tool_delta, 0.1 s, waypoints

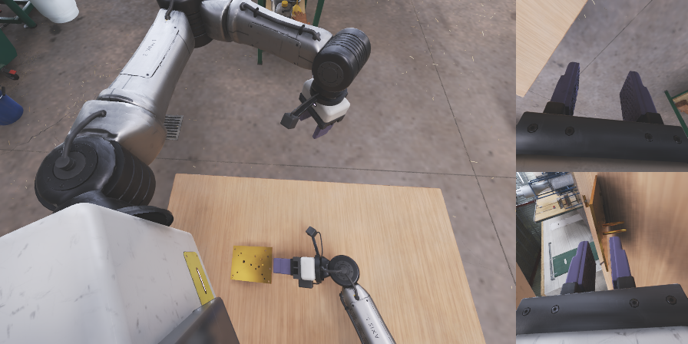R 62 645 -33, -93 37 5, 36 93 -2, 20. L 138 418 299, 0 100 0, -47 0 88, 50. Base. Head 62 68. Camera 702, 0 93 37, 100 0 0

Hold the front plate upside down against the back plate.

R498500525500500501499 L500500499 B500500500 E497500
